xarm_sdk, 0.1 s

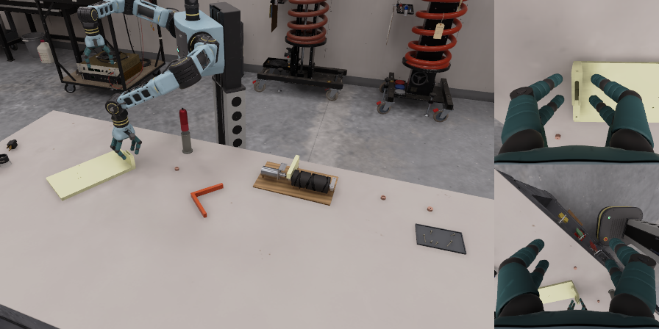R 484 -183 283, -1 0 -100, -100 0 1, 92, tips 18 -54 131, 19 54 131, -19 54 131, -19 -53 131. L 481 334 71, 0 0 -100, 95 30 -1, 39, tips 19 28 131, 19 -28 131, -19 -28 131, -19 28 131. Base. Camera 556 1693 929, -34 -74 -59, -91 42 0
right.set_servo_cartesian([484.1, -183.3, 283.3, 179.5, 0.2, -89.8])
right.set_gripper_position(697)
right.move_thumb(18.1, -53.9, 131.1)
right.move_index(18.6, 54.0, 131.4)
right.move_middle(-18.6, 54.0, 131.3)
right.move_ring(-18.6, -53.3, 131.5)
left.set_servo_cartesian([480.8, 333.6, 71.4, -179.7, 0.1, 107.6])
left.set_gripper_position(298)
left.move_thumb(18.6, 27.8, 131.2)
left.move_index(18.6, -27.5, 131.2)
left.move_middle(-18.6, -27.6, 131.2)
left.move_ring(-18.6, 27.9, 131.1)
base.move(0.0, 0.0, 0.0)

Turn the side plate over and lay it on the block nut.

right.set_servo_cartesian([483.9, -183.2, 283.3, 179.4, 0.3, -89.8])
right.set_gripper_position(701)
right.move_thumb(18.1, -54.0, 131.1)
right.move_index(18.6, 54.4, 131.4)
right.move_middle(-18.6, 54.3, 131.3)
right.move_ring(-18.6, -53.6, 131.4)
left.set_servo_cartesian([481.1, 333.1, 51.2, -180.0, 0.4, 107.4])
left.set_gripper_position(300)
left.move_thumb(18.6, 28.0, 131.6)
left.move_index(18.6, -27.7, 131.2)
left.move_middle(-18.6, -27.7, 131.2)
left.move_ring(-18.6, 27.7, 131.2)
base.move(-0.1, 0.1, 0.0)
